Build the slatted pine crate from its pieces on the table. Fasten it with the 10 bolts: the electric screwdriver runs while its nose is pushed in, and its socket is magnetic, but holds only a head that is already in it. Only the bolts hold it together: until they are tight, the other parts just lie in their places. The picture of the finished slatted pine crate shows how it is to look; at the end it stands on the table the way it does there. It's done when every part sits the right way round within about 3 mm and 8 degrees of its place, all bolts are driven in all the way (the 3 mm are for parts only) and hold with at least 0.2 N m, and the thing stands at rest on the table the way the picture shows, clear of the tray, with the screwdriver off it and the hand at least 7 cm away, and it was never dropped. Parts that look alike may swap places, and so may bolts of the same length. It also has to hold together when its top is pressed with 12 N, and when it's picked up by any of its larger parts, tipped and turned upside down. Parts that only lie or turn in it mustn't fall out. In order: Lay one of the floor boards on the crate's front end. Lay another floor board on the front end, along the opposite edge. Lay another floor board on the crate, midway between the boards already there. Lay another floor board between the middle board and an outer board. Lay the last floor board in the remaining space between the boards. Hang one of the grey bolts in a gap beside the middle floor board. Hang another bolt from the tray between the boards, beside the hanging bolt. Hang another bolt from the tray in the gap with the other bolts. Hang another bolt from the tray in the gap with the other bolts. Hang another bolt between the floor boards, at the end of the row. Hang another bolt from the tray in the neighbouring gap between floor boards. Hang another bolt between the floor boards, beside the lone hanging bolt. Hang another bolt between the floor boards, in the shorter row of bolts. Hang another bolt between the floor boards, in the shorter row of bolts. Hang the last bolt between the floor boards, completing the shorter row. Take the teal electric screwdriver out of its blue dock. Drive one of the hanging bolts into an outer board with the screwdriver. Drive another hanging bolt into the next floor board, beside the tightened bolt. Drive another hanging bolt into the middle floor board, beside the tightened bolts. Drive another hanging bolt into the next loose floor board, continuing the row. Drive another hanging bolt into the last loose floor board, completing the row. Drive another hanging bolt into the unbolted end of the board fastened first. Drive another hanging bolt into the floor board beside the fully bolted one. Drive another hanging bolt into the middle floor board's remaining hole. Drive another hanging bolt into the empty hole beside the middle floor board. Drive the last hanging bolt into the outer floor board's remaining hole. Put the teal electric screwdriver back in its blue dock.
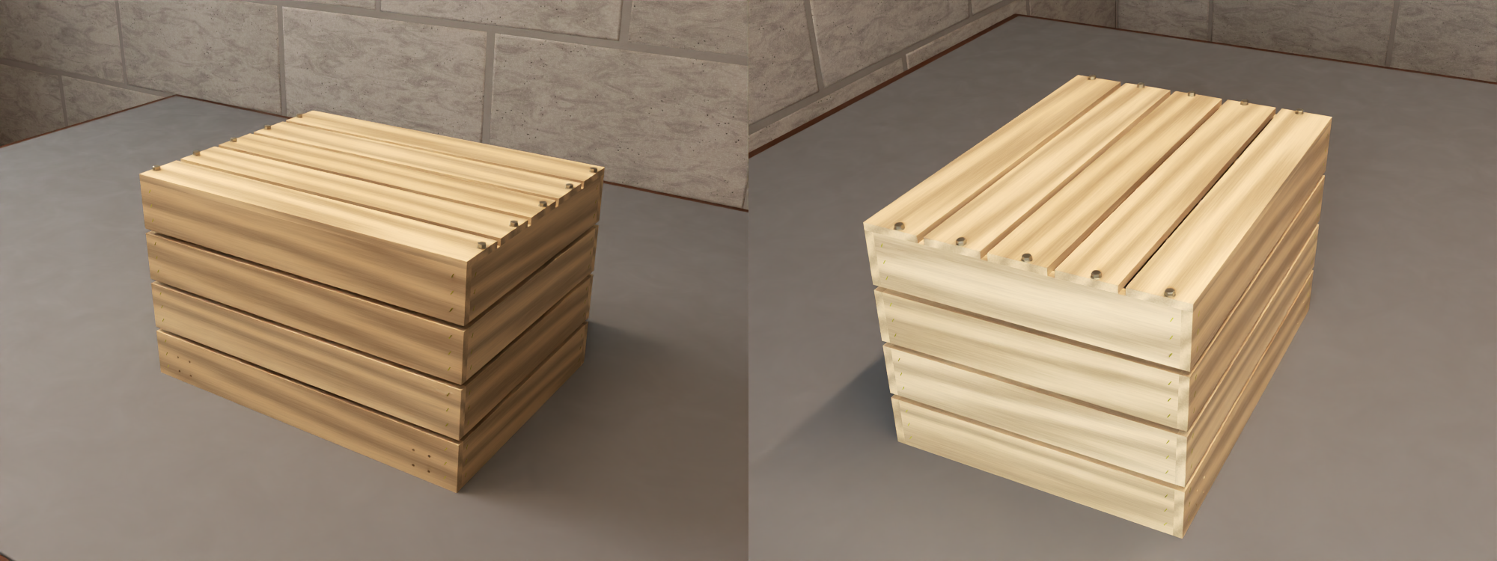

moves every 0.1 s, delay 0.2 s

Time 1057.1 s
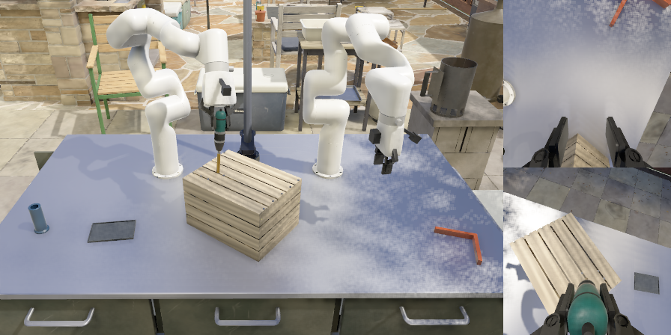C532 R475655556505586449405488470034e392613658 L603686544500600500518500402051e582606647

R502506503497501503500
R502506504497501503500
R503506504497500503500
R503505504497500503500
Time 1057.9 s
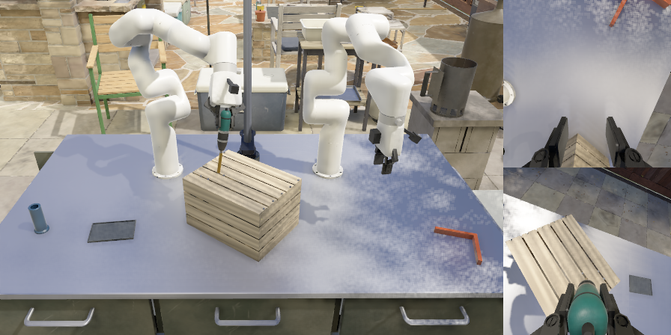C532 R478657560499581441406479472034e393613660 L603686544500600500518500402051e582606647

R499501499501500500500
R495498494505500497500
R493495490508500494500
R492493488509500493500
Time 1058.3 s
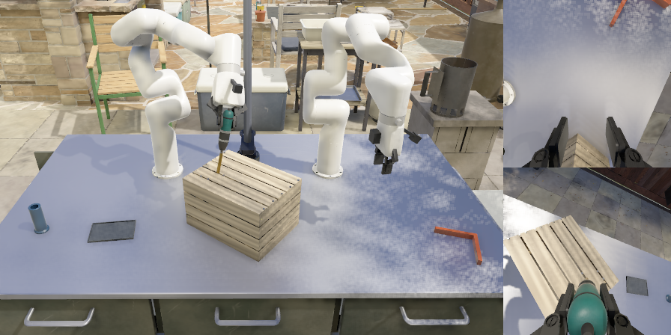C532 R479657561497578438407475473034e394613661 L603686544500600500518500402051e582606647

R491491487510500493500
R491489486510500493500
R491489486509500493500
R491491487507500493500
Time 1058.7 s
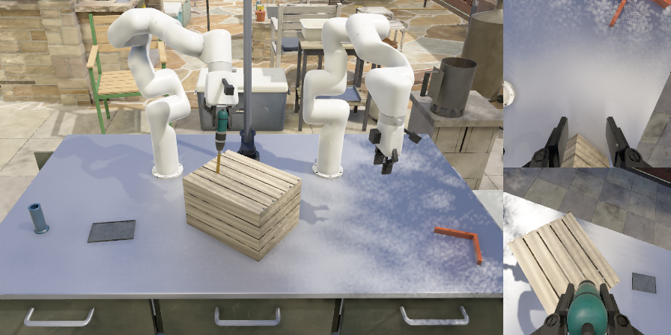C532 R475655556504586449405487471034e392612657 L603686544500600500518500402051e582606647

R494489493504500496500
R497486501
R497480514499497500500
R495478527500494500500
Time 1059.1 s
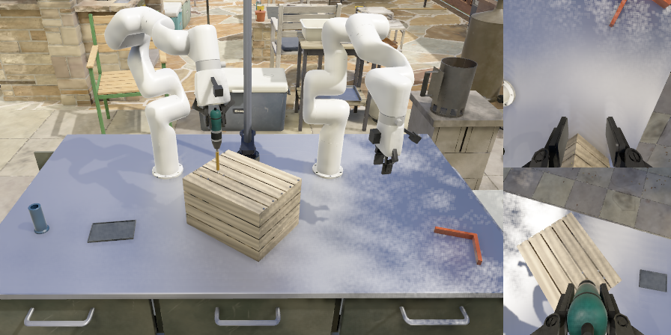C532 R472651551512590459405499470034e392611654 L603686544500600500518500402051e582606647

R494485539500493500500
R494498545500493500500e477520520
R496508540500493500500
R497513528500495501500
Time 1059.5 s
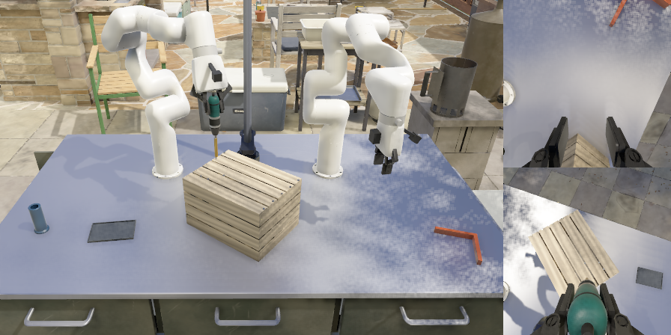C532 R470644562515590460407499463034e386615658 L603686544500600500518500402051e582606647

R499513515
R500506504500499500500
R500503500
R500500500
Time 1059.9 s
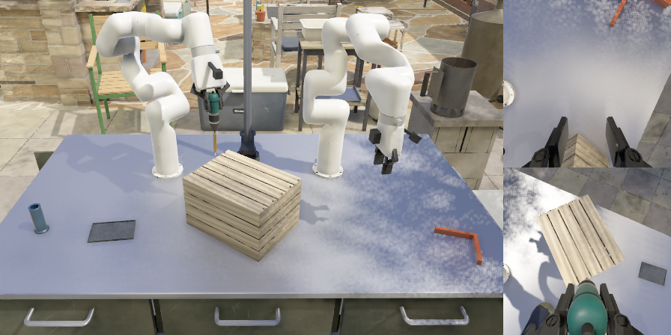C532 R469648575518590460410498457034e378622664 L603686544500600500518500402051e582606647

hold
hold
hold
hold
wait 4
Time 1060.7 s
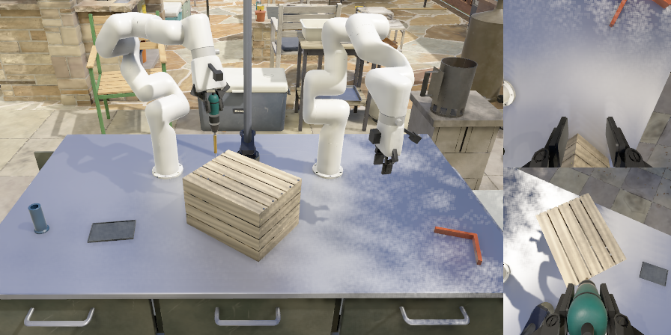C532 R469649575518590461410499456034e378623664 L603686544500600500518500402051e582606647

hold
hold
hold
hold
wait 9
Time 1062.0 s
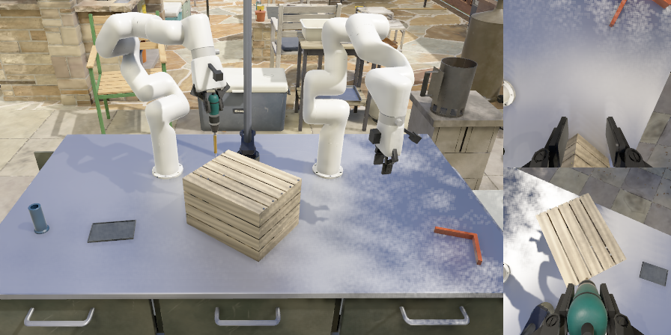C532 R469649575518590461410499456034e378623664 L603686544500600500518500402051e582606647

hold
hold
hold
hold
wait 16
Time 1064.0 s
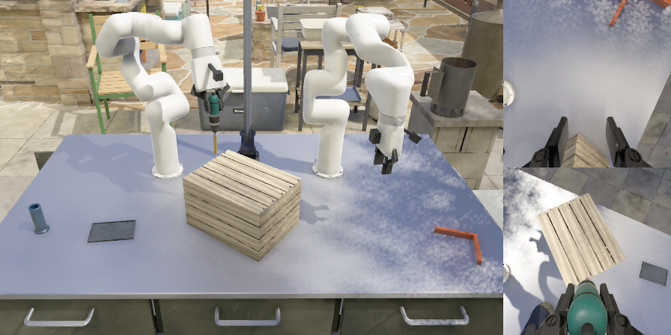C532 R469649575518590461410499456034e378623664 L603686544500600500518500402051e582606647

hold
hold
hold
hold
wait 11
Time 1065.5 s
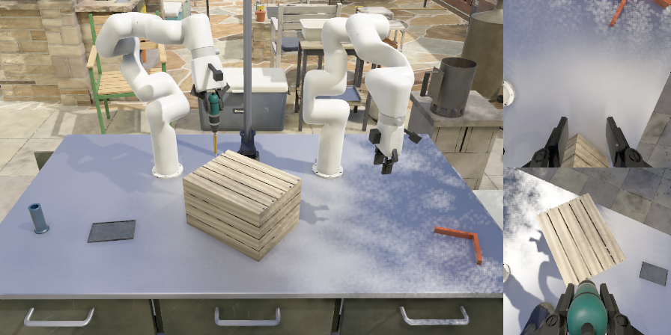C532 R469649575518590461410499456034e378623664 L603686544500600500518500402051e582606647

hold
hold
hold
hold
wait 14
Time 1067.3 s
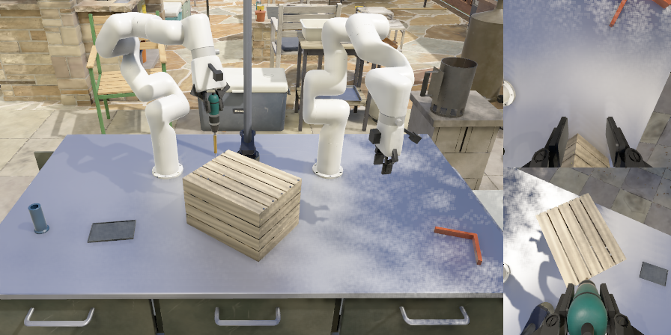C532 R469649575518590461410499456034e378623664 L603686544500600500518500402051e582606647

hold
hold
hold
hold
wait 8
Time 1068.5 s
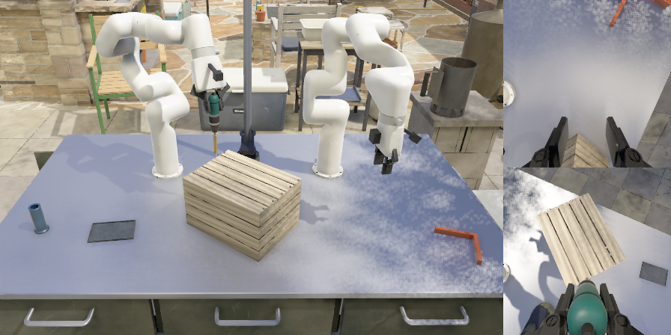C532 R469649575518590461410499456034e378623664 L603686544500600500518500402051e582606647

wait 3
R499501501
R499503501
R499504501
R500503501
R500502501
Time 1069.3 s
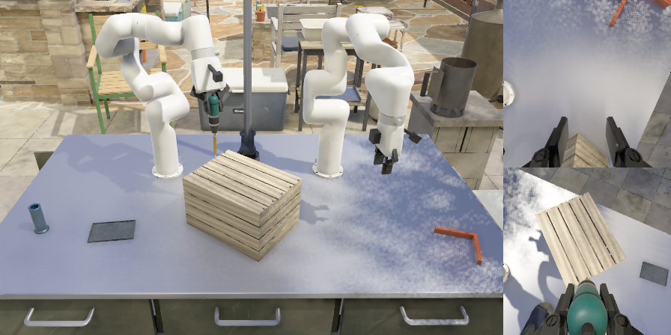C532 R468650575518590461410499456034e377623664 L603686544500600500518500402051e582606647

R500502501
hold
R500500499
hold
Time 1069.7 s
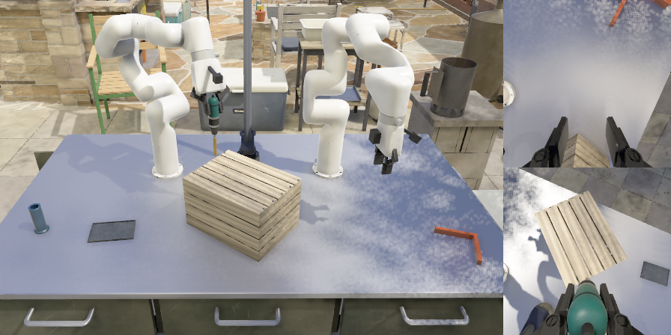C532 R468652575518590461410499456034e377623665 L603686544500600500518500402051e582606647

R500500500
R500500502
hold
R499500501
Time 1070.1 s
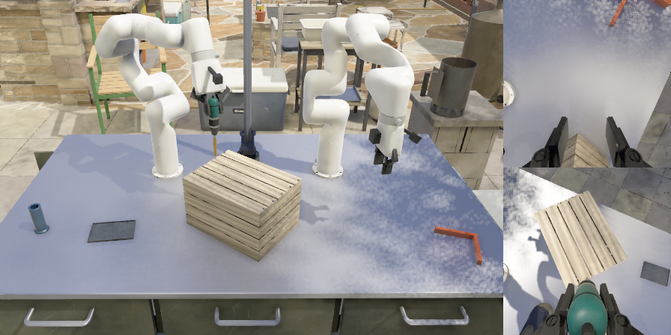C532 R468652575518590461410499456034e377623665 L603686544500600500518500402051e582606647

R498500500
R498499499
R500499499501500500500
R500500500
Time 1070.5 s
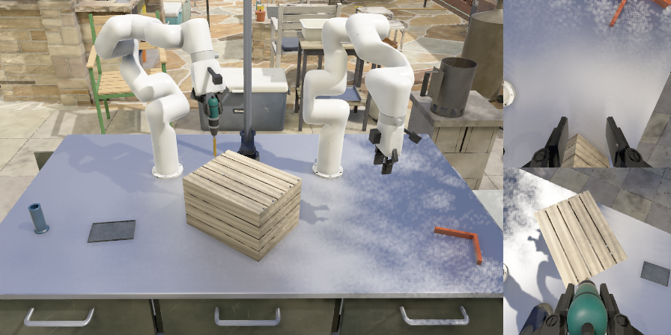C532 R468652575518590460410499456034e376624665 L603686544500600500518500402051e582606647

R500501500
hold
R500500500
hold
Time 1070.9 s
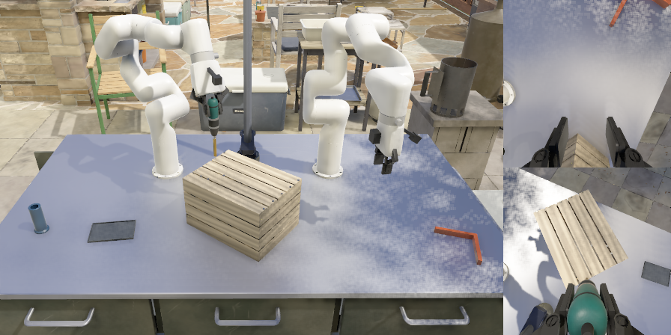C532 R468653575518590461410499456034e376624665 L603686544500600500518500402051e582606647

hold
hold
hold
hold
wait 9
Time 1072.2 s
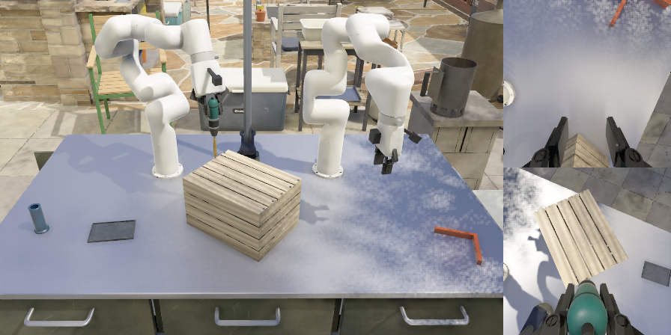C532 R468653575518590461410499456034e377624665 L603686544500600500518500402051e582606647

hold
hold
hold
hold
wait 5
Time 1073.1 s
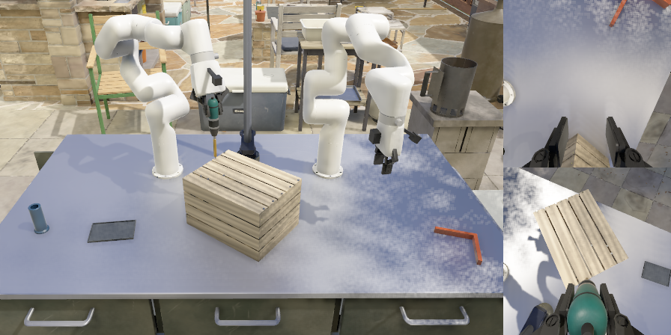C532 R468653575518590461410499456034e377624665 L603686544500600500518500402051e582606647

hold
hold
hold
hold
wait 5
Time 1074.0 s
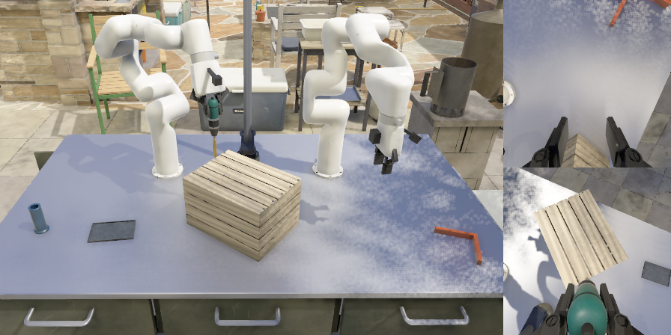C532 R468653575518590461410499456034e377624665 L603686544500600500518500402051e582606647

hold
hold
hold
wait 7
R500500501
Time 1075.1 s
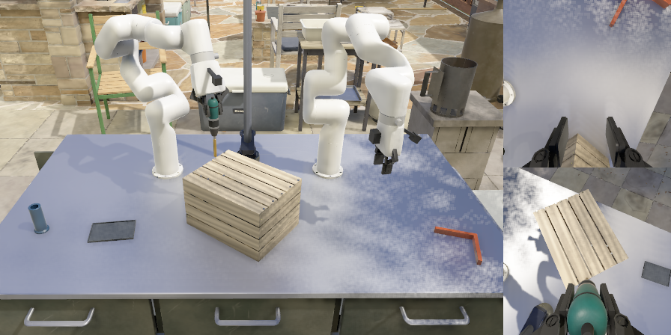C532 R468653575518590461410499456034e377624665 L603686544500600500518500402051e582606647

R500502501
R500504500
R501505500
R501507500
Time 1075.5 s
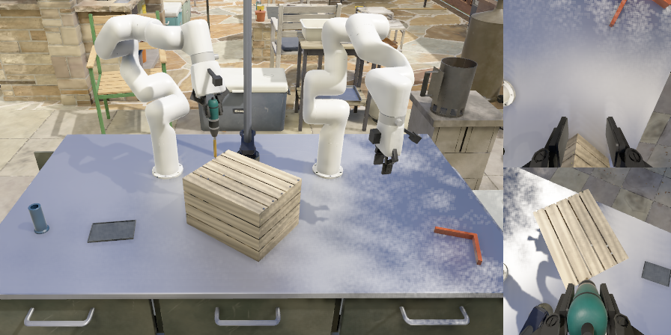C532 R468654575518590461410499456034e376624665 L603686544500600500518500402051e582606647

R500509500
R499508500
R500507500
hold
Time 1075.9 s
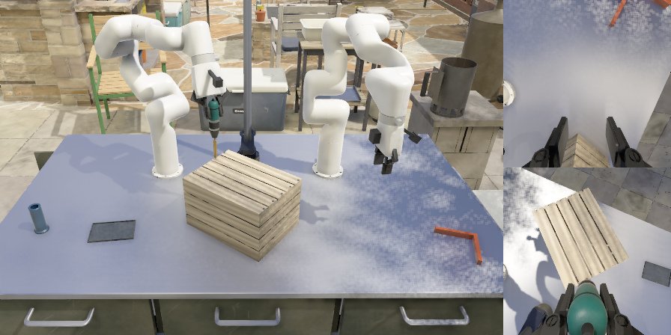C532 R468655575518590461410499456034e376624665 L603686544500600500518500402051e582606647

R500507499
hold
hold
hold
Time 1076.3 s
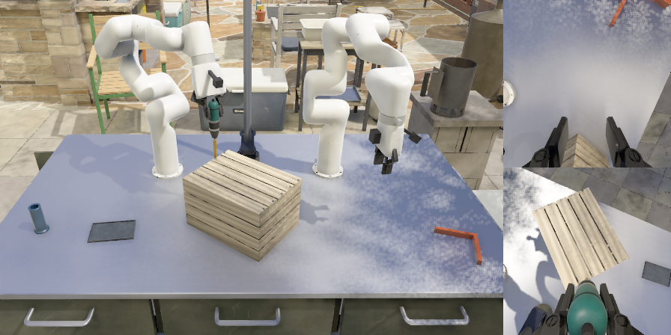C532 R468655575518590461410499456034e376624665 L603686544500600500518500402051e582606647

R500507500
hold
hold
hold
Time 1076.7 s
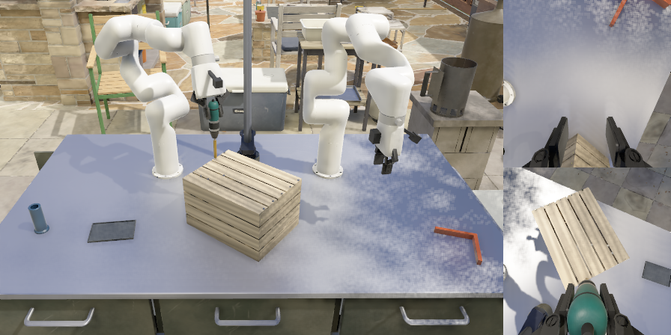C532 R468655575518590461410499456034e376624665 L603686544500600500518500402051e582606647

hold
R500507500
hold
hold
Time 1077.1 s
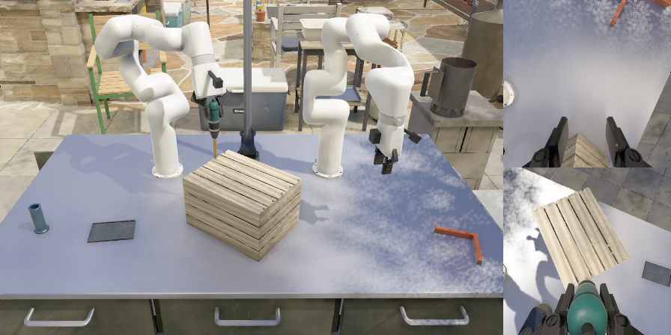C532 R468655575518590461410499456034e376624665 L603686544500600500518500402051e582606647

R499507500
hold
hold
R500507501
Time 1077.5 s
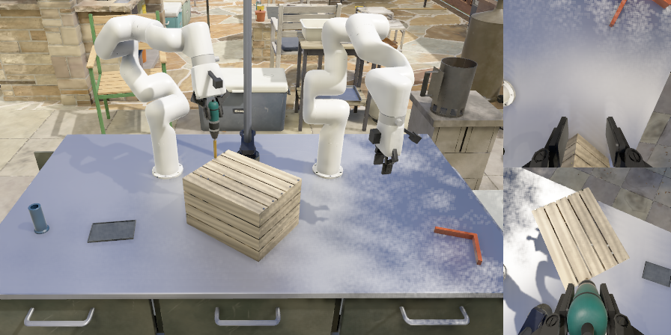C532 R468655575518590461410499456034e376624665 L603686544500600500518500402051e582606647

hold
R500507500
hold
hold
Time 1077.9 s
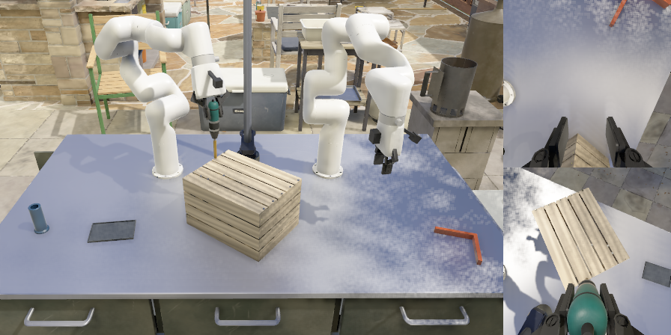C532 R468655576518590460410499456034e376625665 L603686544500600500518500402051e582606647

R499507500
hold
hold
R499507499
